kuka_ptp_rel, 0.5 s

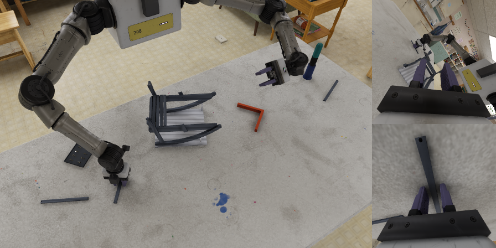R joints 79 52 -122 88 -97 50 -104, 494 -377 13, 1 -1 -100, 57 82 0, 28. L joints 62 58 -73 86 -10 64 -55, 540 251 312, 0 -100 1, -71 1 71, 34. Torso joints 367. Base. Camera 1137 -409 1064, -56 30 -77, 49 87 -2

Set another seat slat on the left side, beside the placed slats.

R: PTP_REL {A1 0.11, A2 0.08, A3 0.01, A4 0.12, A5 0.01, A6 0.10, A7 0.01}
R: GRIP(0.4)
L: PTP_REL {A1 0.01, A2 -0.04, A3 0.01, A4 0.25, A5 -0.03, A6 -0.28, A7 0.07}
L: GRIP(39.4)
